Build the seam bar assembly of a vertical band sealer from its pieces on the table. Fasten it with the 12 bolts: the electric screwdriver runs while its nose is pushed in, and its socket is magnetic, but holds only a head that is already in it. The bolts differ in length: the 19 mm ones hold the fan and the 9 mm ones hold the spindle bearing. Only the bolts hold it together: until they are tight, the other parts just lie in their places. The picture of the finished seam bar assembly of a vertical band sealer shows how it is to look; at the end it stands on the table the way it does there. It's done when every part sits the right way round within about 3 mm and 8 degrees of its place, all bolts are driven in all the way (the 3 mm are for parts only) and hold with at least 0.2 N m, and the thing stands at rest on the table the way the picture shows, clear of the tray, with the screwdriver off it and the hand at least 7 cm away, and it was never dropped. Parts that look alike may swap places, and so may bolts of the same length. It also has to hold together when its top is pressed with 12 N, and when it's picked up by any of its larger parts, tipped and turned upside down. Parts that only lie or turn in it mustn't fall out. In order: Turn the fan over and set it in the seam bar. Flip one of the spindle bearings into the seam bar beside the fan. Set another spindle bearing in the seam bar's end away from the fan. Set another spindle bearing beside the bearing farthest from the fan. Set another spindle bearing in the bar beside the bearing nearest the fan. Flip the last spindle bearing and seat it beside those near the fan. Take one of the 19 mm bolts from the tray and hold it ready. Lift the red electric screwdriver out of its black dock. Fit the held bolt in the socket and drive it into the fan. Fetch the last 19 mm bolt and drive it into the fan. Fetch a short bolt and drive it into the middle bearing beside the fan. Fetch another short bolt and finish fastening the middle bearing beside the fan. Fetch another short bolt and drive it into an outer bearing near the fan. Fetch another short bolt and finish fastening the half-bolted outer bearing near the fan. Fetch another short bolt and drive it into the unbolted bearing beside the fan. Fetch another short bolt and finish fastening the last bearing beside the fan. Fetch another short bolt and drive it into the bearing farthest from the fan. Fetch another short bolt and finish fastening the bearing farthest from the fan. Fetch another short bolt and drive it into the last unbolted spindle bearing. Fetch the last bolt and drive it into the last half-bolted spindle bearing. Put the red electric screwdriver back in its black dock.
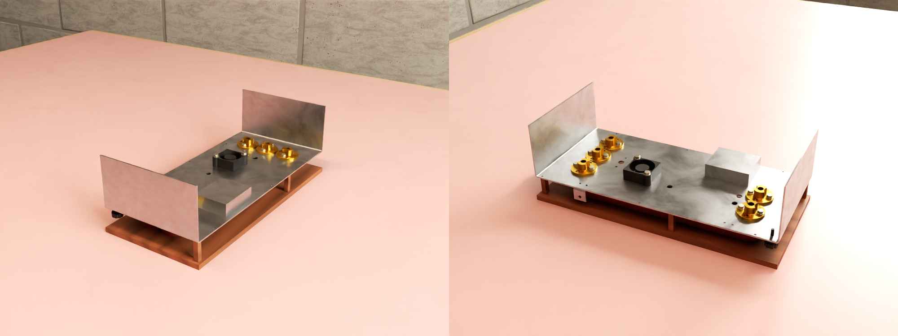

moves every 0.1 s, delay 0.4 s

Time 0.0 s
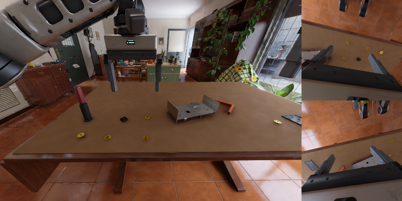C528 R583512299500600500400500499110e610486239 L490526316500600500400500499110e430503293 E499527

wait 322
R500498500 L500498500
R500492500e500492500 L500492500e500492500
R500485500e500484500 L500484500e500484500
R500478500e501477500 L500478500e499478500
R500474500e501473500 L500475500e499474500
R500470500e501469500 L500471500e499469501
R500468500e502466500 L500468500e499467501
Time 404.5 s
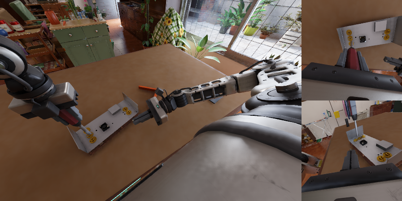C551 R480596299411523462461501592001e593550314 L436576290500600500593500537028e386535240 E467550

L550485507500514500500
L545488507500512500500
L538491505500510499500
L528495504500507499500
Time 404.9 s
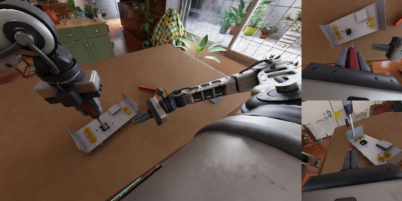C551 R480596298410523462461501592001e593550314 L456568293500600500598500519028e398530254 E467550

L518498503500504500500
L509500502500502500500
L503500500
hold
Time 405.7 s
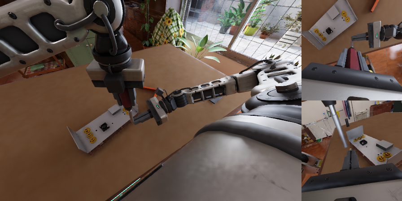C551 R480596298410523462461501592001e593550314 L481562296500600499600500496028e417525268 E467550

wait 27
L500499501501499500500
L500500503501494500500
L499501505500489500500
L499503506500487500500
L499503506500487500500
L500503503500492500500
hold
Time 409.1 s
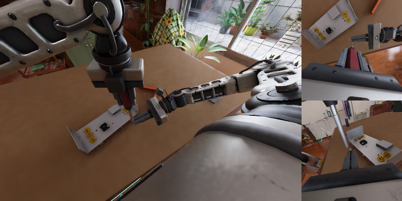C551 R480596298410523462461501592001e593550314 L481563297501600500600499502028e417525268 E467550

L500501500
L500502500
L500503500
L500502500500498500500
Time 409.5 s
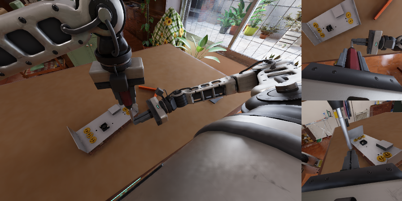C551 R480596298410523462461501592001e593550314 L480564299501600500599499517028e417525268 E467550

L499501500500492500500
L499501500500487500500
L499501500500495500500
L500501500500506500500
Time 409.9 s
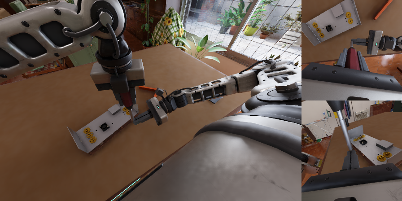C551 R481597299411523462461501592001e593550314 L480565299501600500599499517028e417526268 E467550

L500501500500514500500
L501501499500517500500
L501501500500515500500
L501501500500510501500
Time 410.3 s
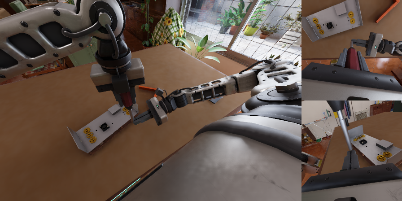C551 R480597299411524462461501592001e593550314 L480565299501600500597499526028e417526268 E467550

L500501500500498500500
L499501500500488500500
L499501500500490500500
hold
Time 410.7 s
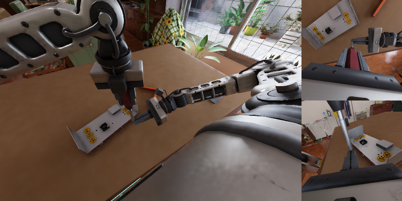C551 R480597298411524462461501592001e593550314 L480565299501600500600499505028e417526268 E467550

hold
hold
Le498485497
hold
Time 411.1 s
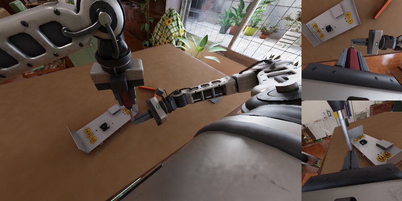C551 R480597299411524462461501592001e593550314 L480565299501600500599499515028e417526268 E467550

hold
hold
hold
hold
hold
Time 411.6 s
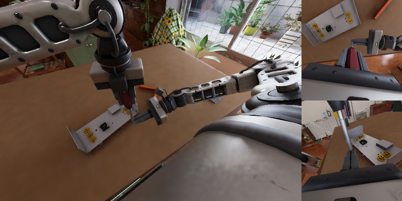C551 R480596299411524462461501592001e593550314 L480565299501600500599499515028e416521267 E467550

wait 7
L501499500
L501497499
L501495498
L501493495
L501494494
L501497494
L500498496
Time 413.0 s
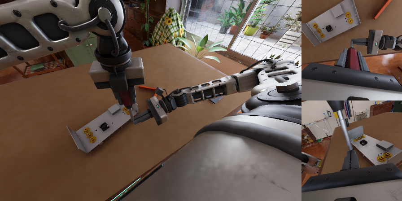C551 R480596298411523462461501592001e593549314 L480564299501600500599499515028e416521267 E467550

hold
L500499500
hold
hold
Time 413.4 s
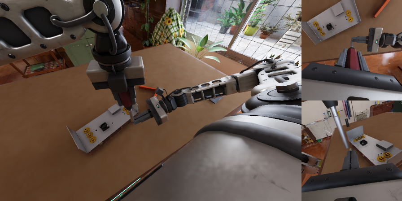C551 R480596298410523462461501592001e593549314 L481562297501600500599499515028e416520267 E467550

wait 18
L500500502
L499501504
L499502505
L499503505
L500502503
L500501501
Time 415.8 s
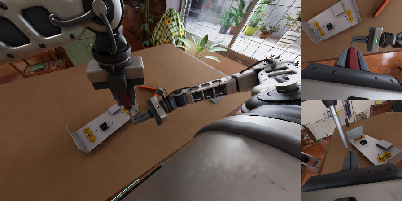C551 R480596298410523462461501592001e593549314 L481562297501600500599499515028e416520266 E467550

L500501500
L500502500
L500502500
L500502500
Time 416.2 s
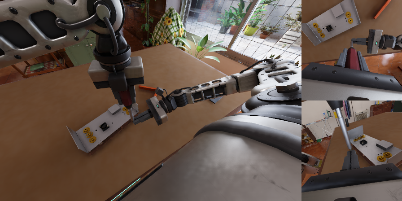C551 R480596298410523462461501592001e593549314 L480563299501600500599499515028e416520267 E467550

L500501500500505500500
L500500500500512500500
L500500500500516500500
L500500500500518500500
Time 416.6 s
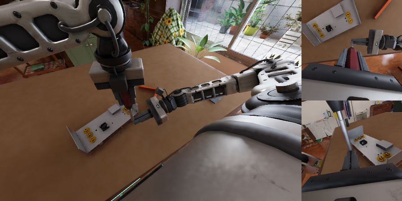C551 R480596298411523462461501592001e593549314 L480564299501600500599499515028e416521267 E467550

L500500500500518500500
L501499499500517500500
L501499500500517500500
L501500500500517500500
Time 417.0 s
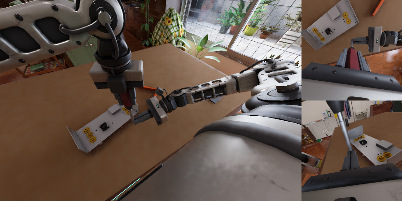C551 R480596299410523462461501592001e593549314 L480565299501600500600499501028e416522267 E467550

L500500500500517500500
L500500500500517500500
L500499500500518500500
L500499500500518500500
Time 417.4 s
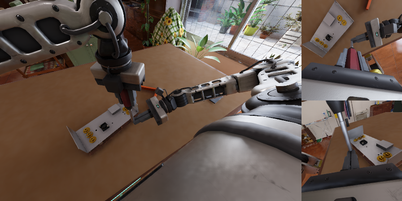C551 R480596298411523462461501592001e593549314 L480565299501600500597499474028e416522267 E467550

L500500500500517500500
L501500499500517500500
L501499500500517500500
L501499500500517500500
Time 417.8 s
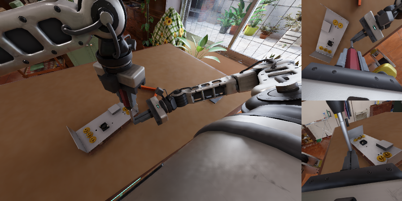C551 R480596298410523462461501592001e593549314 L481565299501600500587499450028e417523267 E467550

L500499500500517500500
L500500500500517500500
L499500500500509500500
L499499500500497500500
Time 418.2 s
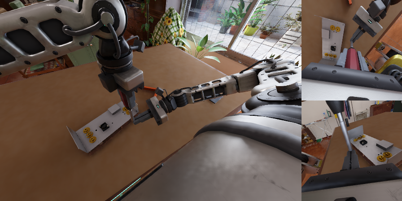C551 R480596298411523462461501592001e593549314 L481565299500600500571500429028e417523268 E467550

L499499500500491500500
L500499500500490500500
L500499500500493500500
hold
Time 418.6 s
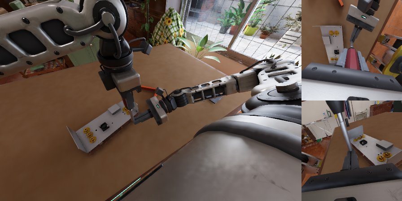C551 R480596299410523462461501592001e593549314 L481565299500600500554500416028e417524268 E467550

hold
hold
Le499487498
hold
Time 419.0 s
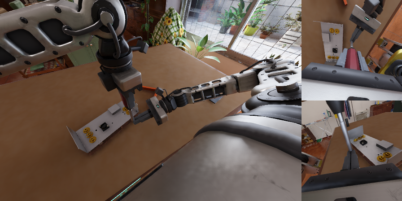C551 R480596298411523462461501592001e593549314 L481565299501600500564499423028e417523267 E467550

hold
hold
hold
hold
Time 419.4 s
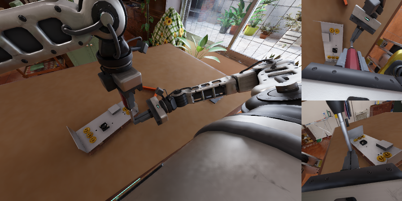C551 R480596298410523462461501592001e593550314 L481565299501600500564499423028e417522267 E467550

hold
hold
hold
hold
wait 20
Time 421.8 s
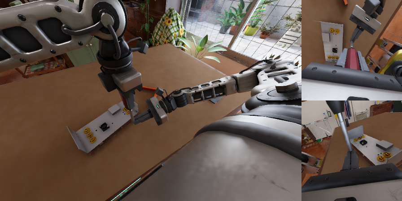C551 R480596298410523462461501592001e593550314 L481565299501600500564499423028e416521267 E467550

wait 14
R500500500500500500514
R500500500500500500509
hold
hold
R501500500
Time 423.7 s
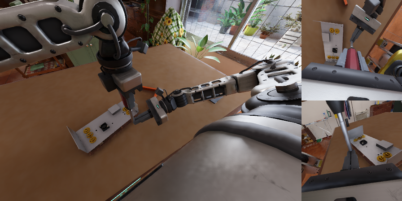C551 R480596298410523462461501592001e593550314 L481565299501600500564499423028e416521267 E467550

R505501502500500499500 L497497500
R510501506500500498500 L493495500
R518502513499500495503 L484494499
R525503520498500490503 L476495498
R531503526497499485495 L466498498
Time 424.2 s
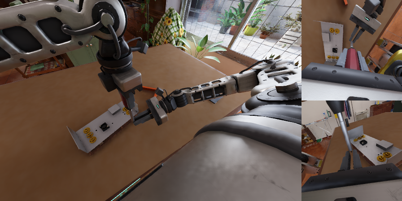C551 R481596299411523462461501592009e593550314 L481565299501600500564499423028e416521267 E467550

R535502531497499481500 L458501499
R536504536497500479500 L454504500
R536506538497500478500 L453506500500500501500
R538507540497501477500 L454508499
